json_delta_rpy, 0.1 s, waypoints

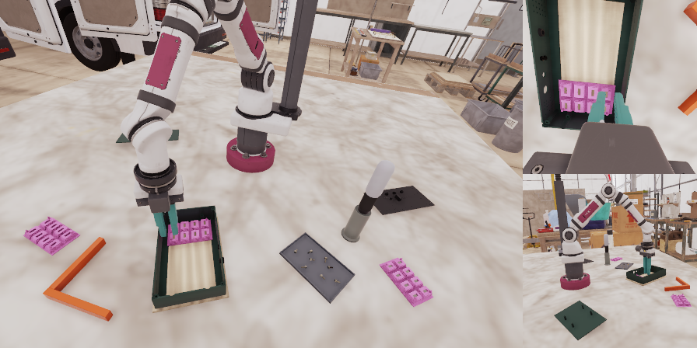R 407 -76 817, 0 0 -100, 48 -88 0, 13. Camera 697 155 1258, -78 -12 -62, -23 97 10

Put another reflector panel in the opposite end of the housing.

{"arm": {"position": {"x": 0.0, "y": 0.0, "z": 14.0}, "rotation": {"roll": 0.2, "pitch": 0.2, "yaw": 0.2}}}
